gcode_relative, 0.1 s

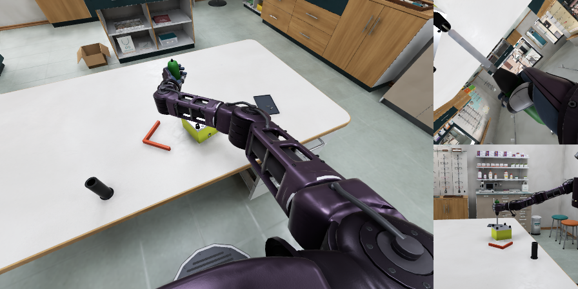R 736 -92 1011, 59 -80 -10, 79 60 -10, 0, tips 12 38 99, 17 36 103, 5 27 99, -10 38 102, -25 41 90. Base. Head -18 54. Camera 120 -24 1396, 56 -18 -81, -31 -95 0

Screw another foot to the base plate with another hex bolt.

G91 G1 X-0.4 Y-0.2 Z-0.3
